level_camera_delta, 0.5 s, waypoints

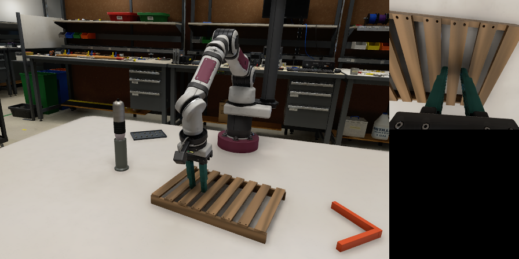R 23 387 694, 11 97 21, -88 0 47, 24. Camera 428, 1 31 95, 100 -3 0

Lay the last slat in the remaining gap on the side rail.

R499502501500500500499
